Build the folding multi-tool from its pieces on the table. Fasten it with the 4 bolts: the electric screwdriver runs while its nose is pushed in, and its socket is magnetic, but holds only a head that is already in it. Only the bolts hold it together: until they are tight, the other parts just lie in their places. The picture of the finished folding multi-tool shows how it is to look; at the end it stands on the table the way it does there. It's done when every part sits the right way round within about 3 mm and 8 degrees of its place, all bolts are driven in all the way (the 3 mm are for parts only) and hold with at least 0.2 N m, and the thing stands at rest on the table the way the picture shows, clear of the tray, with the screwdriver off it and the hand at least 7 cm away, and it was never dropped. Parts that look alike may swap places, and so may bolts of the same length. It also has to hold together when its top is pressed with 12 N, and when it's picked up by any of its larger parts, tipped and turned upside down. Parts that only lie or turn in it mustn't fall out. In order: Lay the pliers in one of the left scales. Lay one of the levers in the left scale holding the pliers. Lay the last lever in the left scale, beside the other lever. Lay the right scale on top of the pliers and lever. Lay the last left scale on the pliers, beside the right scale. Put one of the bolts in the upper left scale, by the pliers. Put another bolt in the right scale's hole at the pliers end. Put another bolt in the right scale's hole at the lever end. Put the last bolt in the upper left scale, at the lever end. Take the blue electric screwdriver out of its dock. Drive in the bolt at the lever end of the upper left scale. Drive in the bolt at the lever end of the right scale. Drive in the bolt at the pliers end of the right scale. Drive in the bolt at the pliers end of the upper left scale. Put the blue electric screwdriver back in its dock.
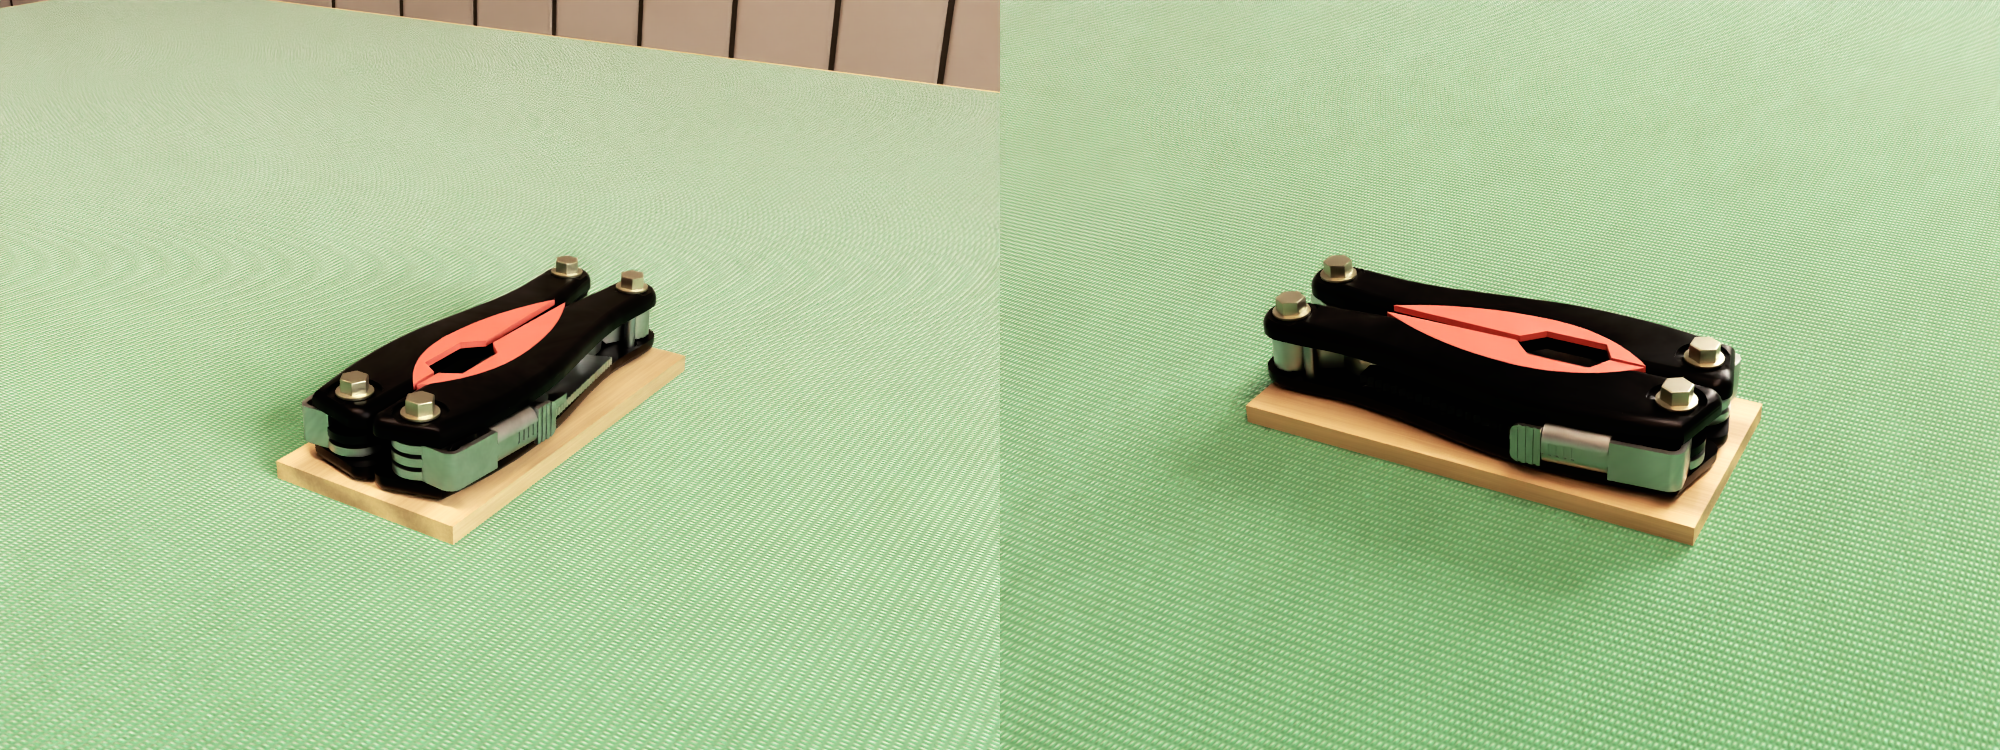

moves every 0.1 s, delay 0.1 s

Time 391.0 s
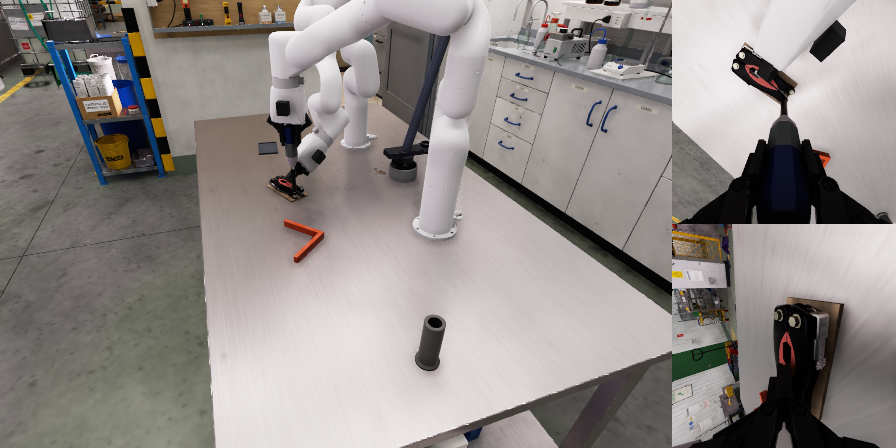C534 R464653536439558446544581538000e502528617 L468613520500600499598499480034e564523483

hold
L500505500
L501504500
R500505501 L501504500
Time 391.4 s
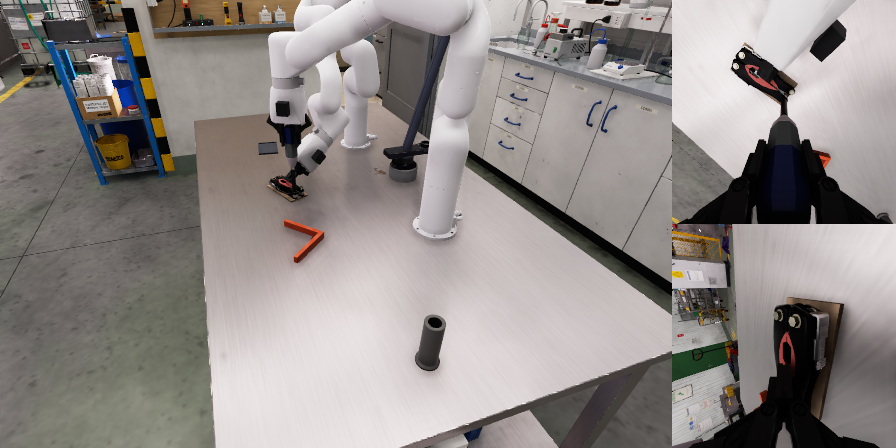C534 R464653536439558446544581538000e502528617 L468614520501600499598499480034e564523483

hold
hold
R500506501 L500504500
hold
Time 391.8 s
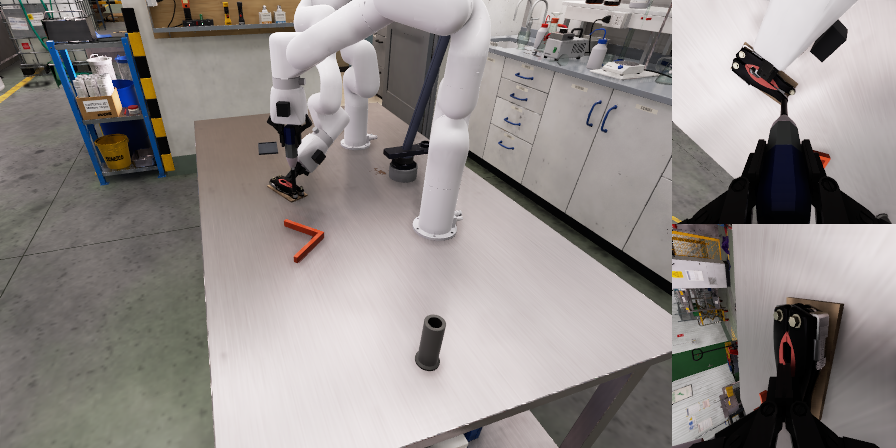C534 R464653536439558446544581538000e502528617 L468614520500600499598500480034e564523483

hold
hold
R500505501
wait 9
L500503500
L500501500
L501498500
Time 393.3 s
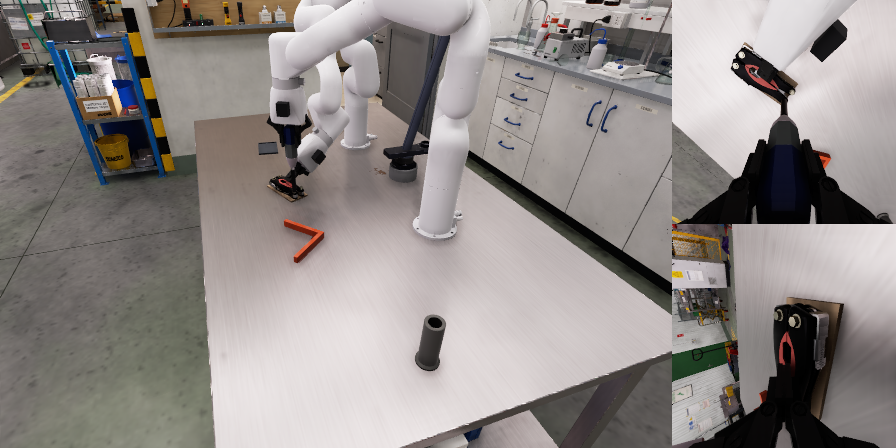C534 R464653536439558446544581538000e502528617 L468614520500600499598499480034e564523483

L501496500
L501493501
L501488502
L502483504
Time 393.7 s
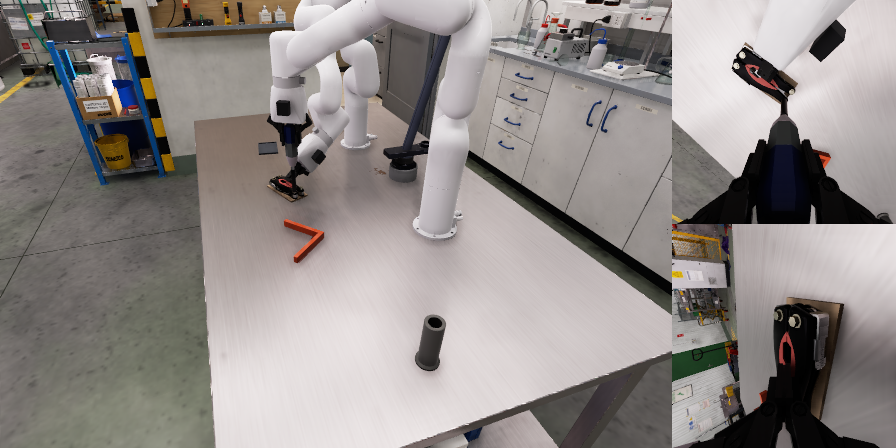C534 R464653536439558446544581538000e502528617 L469613519500600499598500480034e565523483

L504486505
L507491506
R500503501 L508494508
R500501501 L509498508499500500500
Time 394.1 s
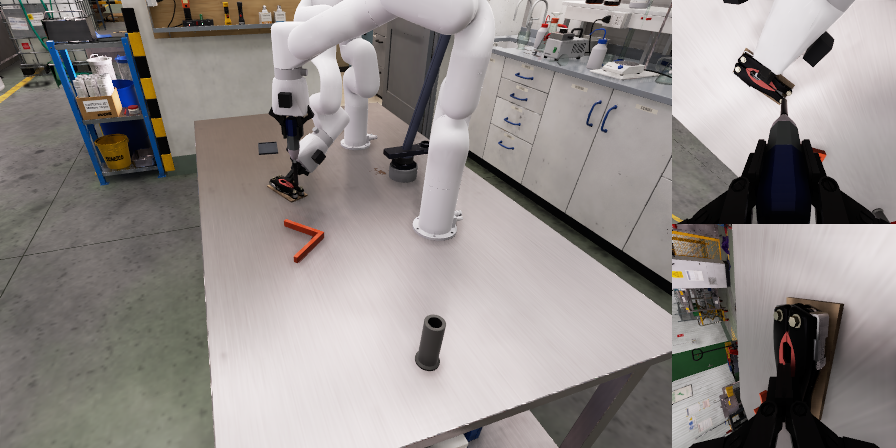C534 R464653536439558446544581538000e502528617 L470608522500600500598500480034e567523482

R500499500 L507500506
R500498500 L505499504
R499497500
hold
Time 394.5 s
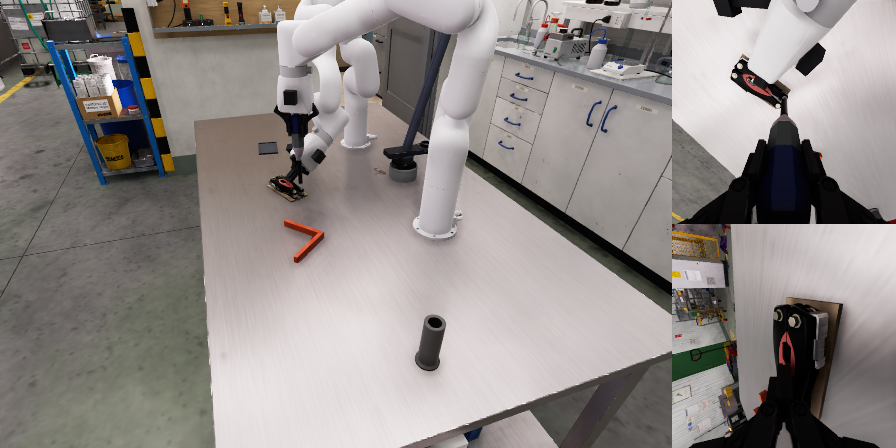C534 R464652536440559447545581539000e503528617 L473607524500600499598500480034e569523482

L500499500
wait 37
L500500500
L500503499
L500504499
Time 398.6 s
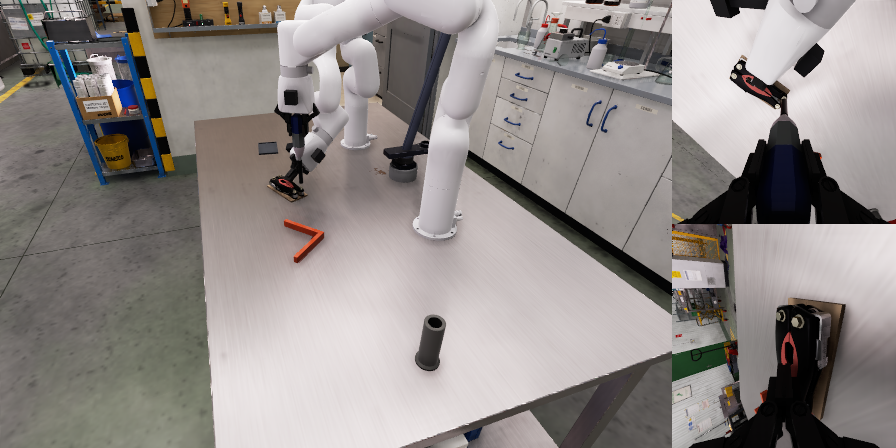C534 R463652536440559447545581539000e503528618 L474608524500600499598500480034e569523482

L500504499501500501500
L499501500501500501500
hold
L500499500
